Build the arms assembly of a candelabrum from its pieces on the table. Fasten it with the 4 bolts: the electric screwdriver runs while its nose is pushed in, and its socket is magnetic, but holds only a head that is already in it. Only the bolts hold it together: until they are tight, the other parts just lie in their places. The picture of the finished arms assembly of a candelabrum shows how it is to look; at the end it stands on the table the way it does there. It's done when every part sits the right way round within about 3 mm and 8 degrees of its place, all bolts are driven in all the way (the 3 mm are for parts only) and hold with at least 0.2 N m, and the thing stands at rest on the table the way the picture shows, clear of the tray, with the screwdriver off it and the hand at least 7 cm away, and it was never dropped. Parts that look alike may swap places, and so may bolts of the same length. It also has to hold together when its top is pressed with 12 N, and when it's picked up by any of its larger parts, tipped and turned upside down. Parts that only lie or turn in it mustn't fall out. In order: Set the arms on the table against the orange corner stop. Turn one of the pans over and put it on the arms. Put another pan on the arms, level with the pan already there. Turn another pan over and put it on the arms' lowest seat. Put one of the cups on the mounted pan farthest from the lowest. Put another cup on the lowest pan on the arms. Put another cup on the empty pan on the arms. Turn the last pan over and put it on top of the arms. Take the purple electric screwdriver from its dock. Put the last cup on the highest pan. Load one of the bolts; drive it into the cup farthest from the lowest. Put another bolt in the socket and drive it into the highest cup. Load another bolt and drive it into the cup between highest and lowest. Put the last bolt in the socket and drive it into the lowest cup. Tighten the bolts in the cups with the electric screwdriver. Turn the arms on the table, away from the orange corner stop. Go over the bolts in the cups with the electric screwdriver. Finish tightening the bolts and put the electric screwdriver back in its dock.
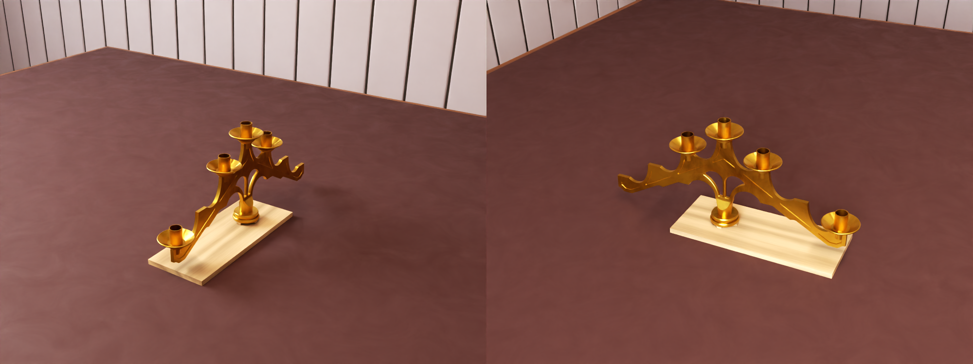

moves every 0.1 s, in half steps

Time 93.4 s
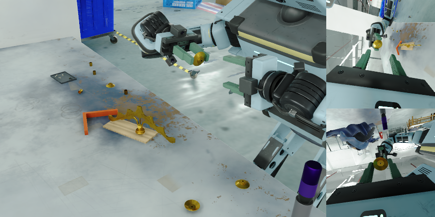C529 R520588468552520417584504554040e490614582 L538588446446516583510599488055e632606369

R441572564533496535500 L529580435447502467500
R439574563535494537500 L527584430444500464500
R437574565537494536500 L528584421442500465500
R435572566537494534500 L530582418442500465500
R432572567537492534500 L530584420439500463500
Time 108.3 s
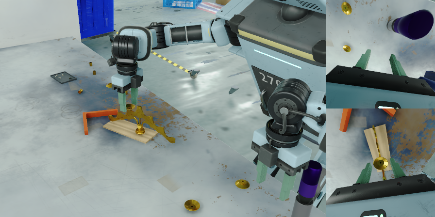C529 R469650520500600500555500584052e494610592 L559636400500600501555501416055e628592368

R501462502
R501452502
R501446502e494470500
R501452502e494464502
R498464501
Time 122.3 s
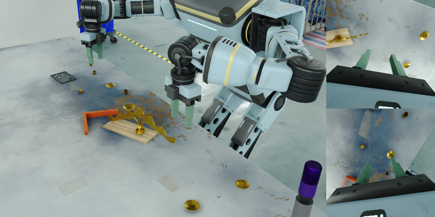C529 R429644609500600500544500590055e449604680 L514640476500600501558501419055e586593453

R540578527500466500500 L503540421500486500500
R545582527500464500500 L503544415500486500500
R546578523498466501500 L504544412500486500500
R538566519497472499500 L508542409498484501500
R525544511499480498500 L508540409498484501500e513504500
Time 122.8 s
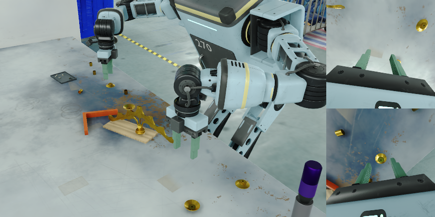C529 R440664615500600499516501599055e457607690 L516652452500600501569501428055e592597453

R513524506500490500500 L506540410499484503500
R503510503500496500500 L506540411498486501500
L508542417500486500500
L504538423500486500500
L501530434498488501500
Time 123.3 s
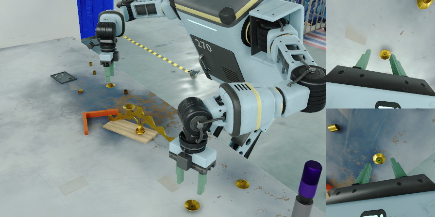C529 R441666615500600499512501599055e457608691 L517662431499600501578501437055e591600453

L499518454498492501500
L500508475
hold
L499500498
L500500500
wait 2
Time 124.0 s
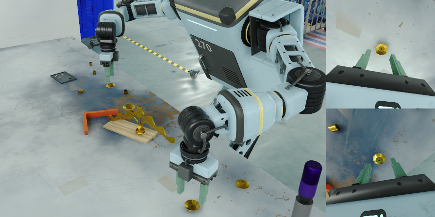C529 R440666615500600499513501599055e457608691 L518665424499600500580501440055e589601453

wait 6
L500504500
L502508499
L503516501
L505526503
L505530503
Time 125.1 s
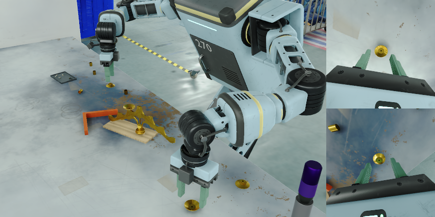C529 R440666615500600499513501599055e457608691 L518668425499600500580501440055e589602453

L504526501
L502520499
L500512500
L498506501
L500502500500500500481
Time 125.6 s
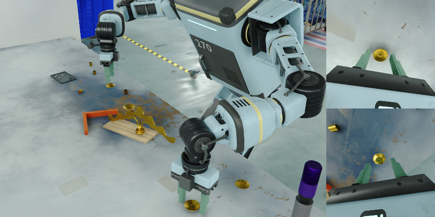C529 R440666615500600499513501599055e457608691 L519673425499600500580501440055e589604454

hold
hold
hold
hold
L500500500500500500494
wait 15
L500498500
L498492501
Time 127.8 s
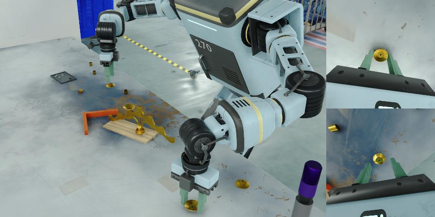C529 R440666615500600499513501599055e457608691 L519673425499600500580501440040e589604454

L499484503
L495476510500504500500
L491468522500510500500
L484466547500520500500
L475470571500528500500
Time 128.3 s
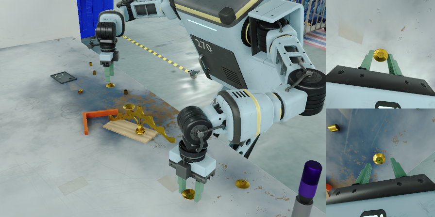C529 R440666615500600499513501599055e457608691 L516666430499600500575501434040e590602453

L469472590502534499500
L463474599502538499500
L463478597500540500500e471492501
L464478594500542500500
L465478592502540499500
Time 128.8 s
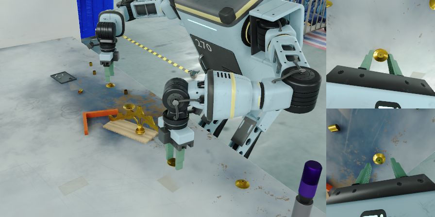C529 R440665615500600499513501599055e457608691 L507659456499600500546501411040e584601453

L463478592502540499500
L461474593500540500500
L462472595500540500500e442490511
L465474596502540499500
L465476596502540499500
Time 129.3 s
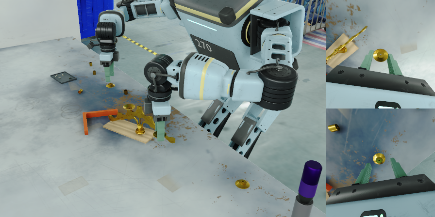C529 R440666615500600499513501599055e457608691 L497653478499600501513501401040e569600456

L466478594500540500500
L466476594500540500500
L466478589500536500500e432488531
L470480580500532500500
L477486558501524502500
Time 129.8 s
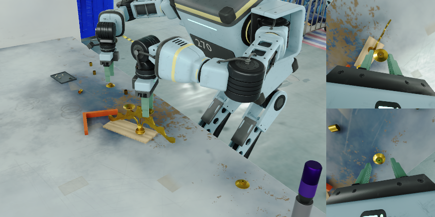C529 R440665615500600499513501599055e457608691 L487646505500600501474501403040e550598463

L486492534503514501500
L494496515502506499500
hold
hold
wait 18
L502502499
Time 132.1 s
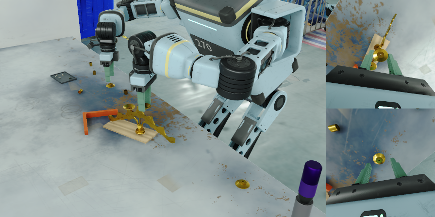C529 R440666615500600499513501599055e457608691 L485645510500600502468502405040e547598465

L506504498
L509508497
L515512493
L518516492
L516518492
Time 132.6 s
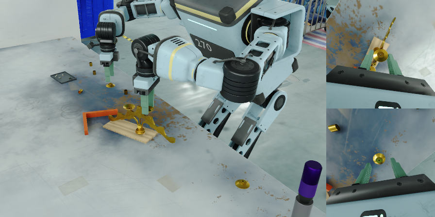C529 R440666615500600499513501599055e457608691 L488648508500600502468502405040e550599464

L513518496
L506516498
L502514499
L500510500
hold
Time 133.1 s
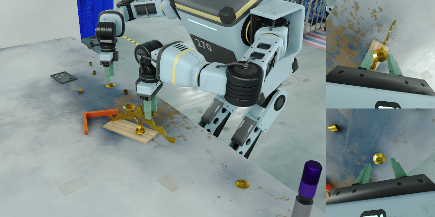C529 R440666615500600499513501599055e457608691 L490652508500600502468502405040e552601463

hold
hold
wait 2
Le501546508
hold
hold
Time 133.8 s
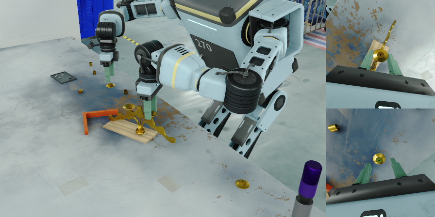C529 R440666615500600499513501599055e457608691 L490652508500600502468502405040e552607464

hold
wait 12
L500502500498500501514
L500502500498500501512
L500502500500502500500
hold
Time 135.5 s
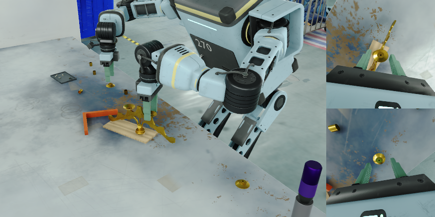C529 R440666615500600499513501599055e457608691 L490652508500600501467501406052e552607464

hold
hold
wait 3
Le499516503
hold
hold
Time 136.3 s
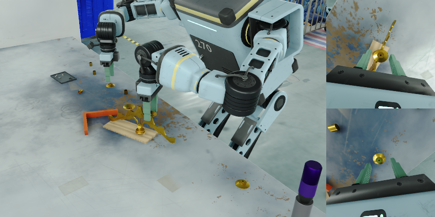C529 R440666615500600499513501599055e457608691 L490652508500600501467501406052e552609464

hold
hold
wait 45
R500504500
R501510497
R501520496
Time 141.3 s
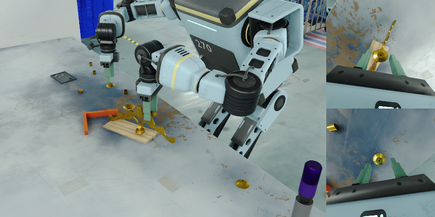C529 R441667615500600499513501599055e457608691 L490652508500600501467501406052e552609464

R500530494
R501532496
R501528497
R499522498
R500518500
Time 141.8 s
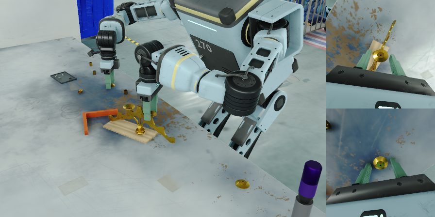C529 R441674614500600499513501599055e457612690 L490652508500600501467501406052e552609464

R500514500
R500516500
R500518500
hold
R501518502500500500460 L497500499
R501518502500500500460
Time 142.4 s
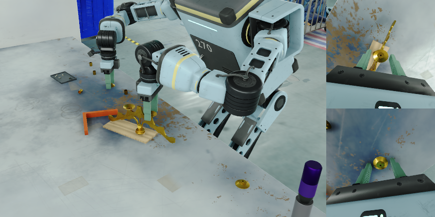C529 R441674614500600499513501599045e457612690 L490652508500600501467501406052e552609464

R500518500500500500460
R500518500500500500460
hold
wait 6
Re521556499
hold
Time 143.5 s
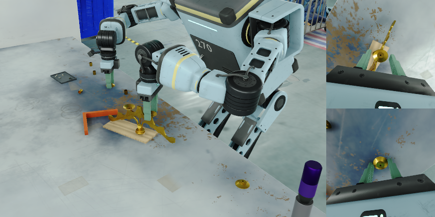C529 R441674614500600499512501599040e458615690 L490652508500600501467501406052e552609464

hold
hold
hold
hold
hold
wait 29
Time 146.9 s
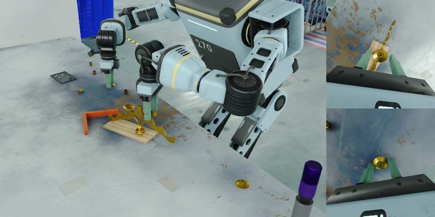C529 R441674614500600499513501599040e459618689 L490652508500600501467501406052e552609464

hold
R501518502
hold
L498500501
R501512502 L498494501
R501504502 L497484503500500500503
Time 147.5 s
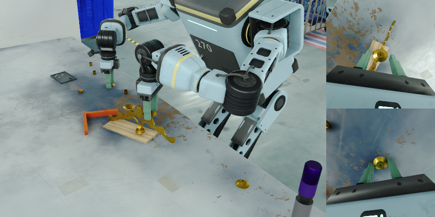C529 R441674614500600499513501599040e459618689 L490651508500600501467501406052e552609464

R503488501 L496470508506502504500
R507470496497498497500 L496456514514506510500
R516450478487494494500 L495446523527514518500
R525440460480490490500 L490444533539520527500
R532436439470484485500 L491446541547524535500
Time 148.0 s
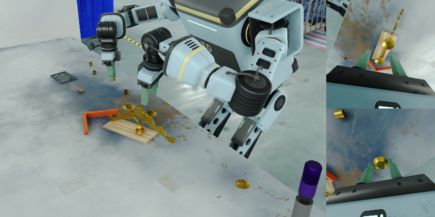C529 R445663608506599488507511599040e459616690 L488638514484595525455516412055e556608462

R535436423461482479500 L492444545552526542500
R540438417457480478500 L493442542551524546500
R544438416456480481500 L495438542551524551500
R544440418454482484500 L497438541547520554500
R544440418453482484500 L497438543548518556500e554552505
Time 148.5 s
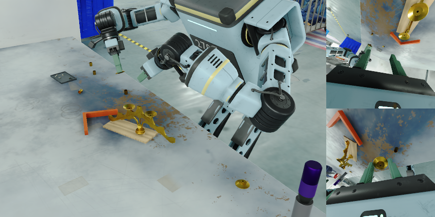C529 R457645586529584454495550587040e456619685 L486621526456559568428522435055e572619459

R543438420453482486500 L497438543546516556500
R543434420453484486500e494526470 L496438539544512557500
R540432419451486487500 L497444535540508552500
R540428419450488489500 L499450528535504547500
R541430421450488489500 L501464521526502534500
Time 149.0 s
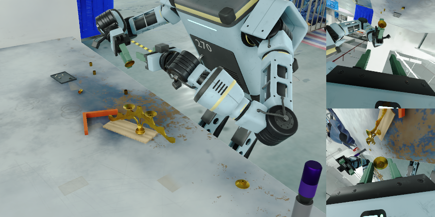C529 R469626564546552428493583555040e455628675 L485605535446507584416504446055e579636467

R544428422448490490500 L500478513517502520500
R542428425449492492500 L500490506508500510500
R539428428449494494500
R536434431453496492500
R530444439458498493500
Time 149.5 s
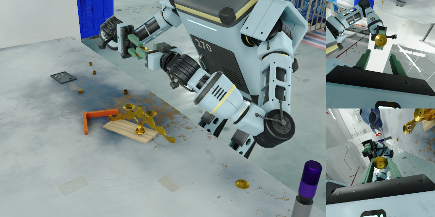C529 R480607545554511417498599512040e458642657 L485603536446499584416501446055e579641470

R521460455469500496500
R512474473482502497500
R504488488491500499500
R501496497
R500500500
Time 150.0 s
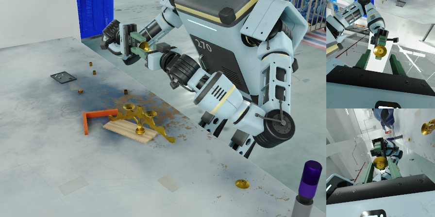C529 R483602540554499416500600499040e461647649 L485603536446499584416501446055e579641470

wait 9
L499500503
L496500506
L493502511
L492502515
L493500517
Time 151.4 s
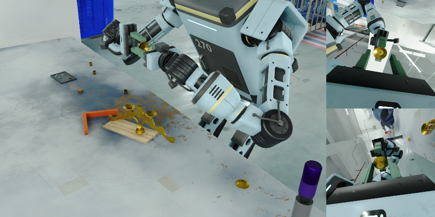C529 R483602540554499416500600500040e461647649 L484604538446499584416501446055e577641471

L492500515
L493500511
L496500506500498500500
hold
L500502500500500500481
